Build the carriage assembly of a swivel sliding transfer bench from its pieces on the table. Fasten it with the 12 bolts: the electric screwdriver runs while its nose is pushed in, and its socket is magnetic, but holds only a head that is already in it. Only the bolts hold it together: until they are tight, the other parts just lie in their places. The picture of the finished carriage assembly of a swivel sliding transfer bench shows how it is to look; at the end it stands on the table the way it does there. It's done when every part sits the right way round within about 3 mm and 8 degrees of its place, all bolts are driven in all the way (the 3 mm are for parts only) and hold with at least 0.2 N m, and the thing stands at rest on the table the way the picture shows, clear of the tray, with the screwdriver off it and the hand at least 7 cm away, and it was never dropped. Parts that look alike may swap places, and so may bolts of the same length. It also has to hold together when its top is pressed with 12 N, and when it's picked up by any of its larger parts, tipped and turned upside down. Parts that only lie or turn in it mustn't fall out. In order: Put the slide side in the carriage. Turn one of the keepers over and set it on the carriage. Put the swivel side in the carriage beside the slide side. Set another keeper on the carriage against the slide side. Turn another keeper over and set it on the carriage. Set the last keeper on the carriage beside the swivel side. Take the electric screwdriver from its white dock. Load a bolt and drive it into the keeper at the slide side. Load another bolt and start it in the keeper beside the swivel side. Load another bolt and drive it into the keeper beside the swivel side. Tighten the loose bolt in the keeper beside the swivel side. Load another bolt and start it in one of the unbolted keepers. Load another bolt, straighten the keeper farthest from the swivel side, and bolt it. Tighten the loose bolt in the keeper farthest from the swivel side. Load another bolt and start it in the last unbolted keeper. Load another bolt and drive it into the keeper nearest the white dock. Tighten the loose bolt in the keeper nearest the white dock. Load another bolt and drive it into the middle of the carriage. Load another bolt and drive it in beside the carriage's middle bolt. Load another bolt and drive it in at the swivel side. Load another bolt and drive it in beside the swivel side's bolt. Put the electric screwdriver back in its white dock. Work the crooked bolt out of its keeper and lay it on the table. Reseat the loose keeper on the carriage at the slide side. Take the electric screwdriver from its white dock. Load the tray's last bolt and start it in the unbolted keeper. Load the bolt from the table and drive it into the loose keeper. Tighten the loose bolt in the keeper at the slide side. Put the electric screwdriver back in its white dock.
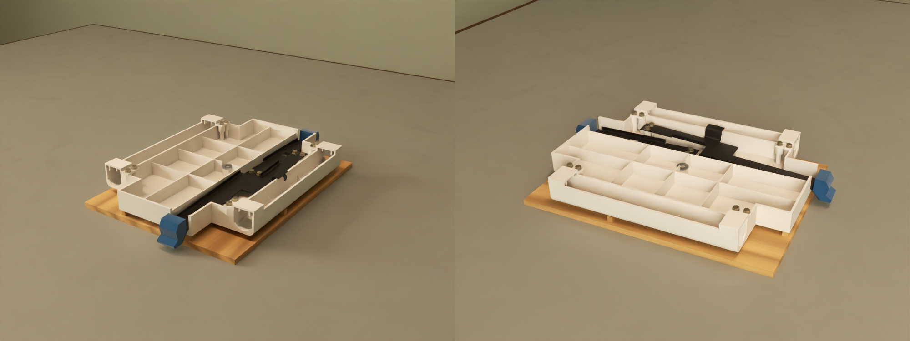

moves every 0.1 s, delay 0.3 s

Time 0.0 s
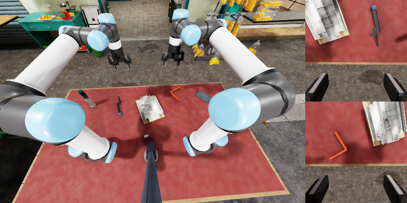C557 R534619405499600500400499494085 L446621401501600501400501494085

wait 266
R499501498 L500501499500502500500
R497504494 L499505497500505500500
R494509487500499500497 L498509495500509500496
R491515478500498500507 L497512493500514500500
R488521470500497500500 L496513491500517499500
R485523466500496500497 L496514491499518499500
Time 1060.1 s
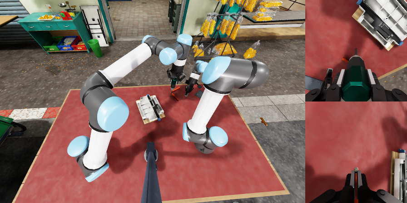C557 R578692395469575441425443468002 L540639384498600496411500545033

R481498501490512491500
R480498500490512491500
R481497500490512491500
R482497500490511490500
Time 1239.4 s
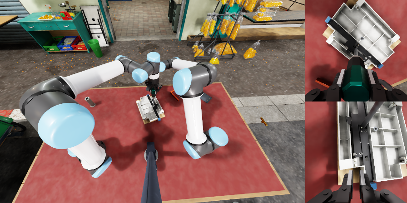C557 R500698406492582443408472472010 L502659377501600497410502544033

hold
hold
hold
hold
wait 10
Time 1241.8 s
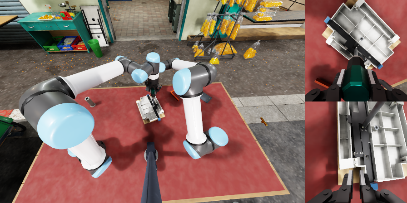C557 R500701406492582443408472472010 L501659377501600497410502544033

R500509500
R500506499
hold
hold
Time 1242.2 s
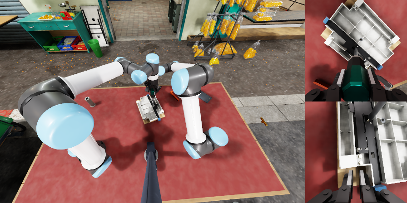C557 R500709406492582443409471472010 L501660377501600497410502544033

hold
hold
hold
hold
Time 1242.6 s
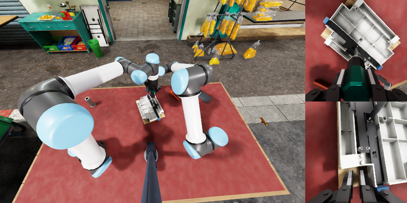C557 R500709406492582444408471472010 L501660377501600497410502544033

hold
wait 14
L501500500
L501501500
hold
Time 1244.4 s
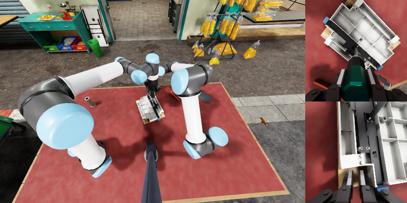C557 R500709406492582444408471472010 L501660377501600497410502544033

L500500500
L500500500
L500501500
hold
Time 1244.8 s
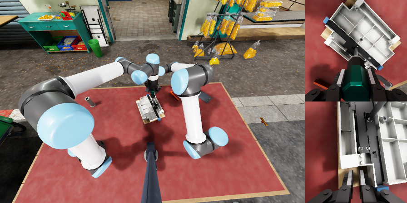C557 R500709406492582444408471472009 L501661377501600497410502544033

L500500500
L500500500
L500500499
L500501499
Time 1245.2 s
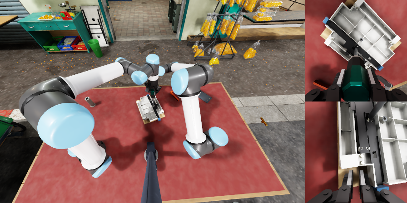C557 R500709406492582444408471472010 L501661377501600497410502544033

hold
hold
L500500500
L500501500
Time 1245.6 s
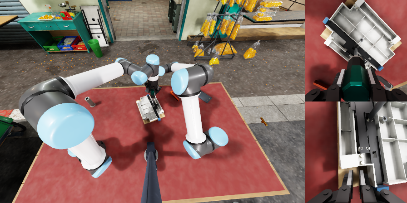C557 R500709406492582444408471472009 L501662376501600498410502544033

hold
L500500500
L500500501
L500500501
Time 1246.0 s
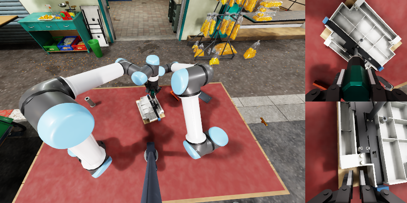C557 R500709406492582444408471472010 L501663376501600497410502544033

L499501501
hold
L499501500
L499501499
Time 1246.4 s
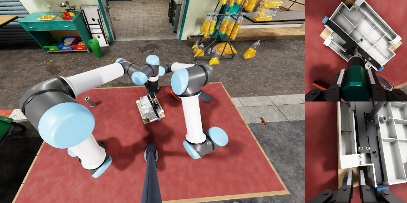C557 R500709406492582444408471472009 L501663377501600497410502544033

L500501498
hold
L502500499
L501500501
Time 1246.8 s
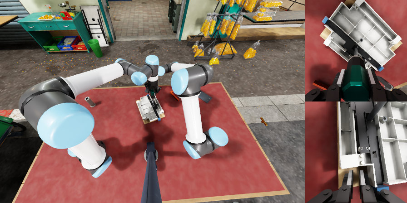C557 R500709406492582444408471472009 L501663377501600498410502544033

L501501501
L500501501
L500501501
hold
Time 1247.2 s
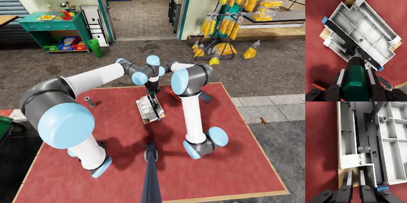C557 R500709406492582444408471472010 L501663377500600497410501544033

hold
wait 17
L499501500
hold
L499500500
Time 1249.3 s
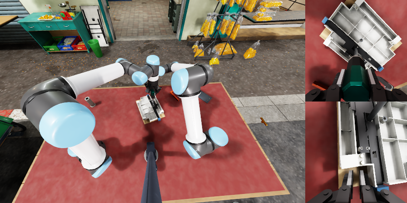C557 R500709406492582444408471472009 L501663377500600497410501544033

hold
hold
hold
hold
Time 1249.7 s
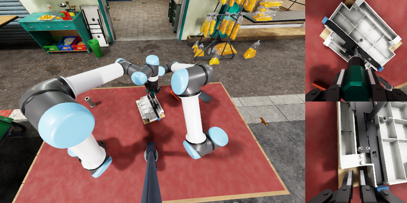C557 R500709406492582444408471472009 L501663377501600497410502544033

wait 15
L501501500
hold
hold
hold
hold
hold
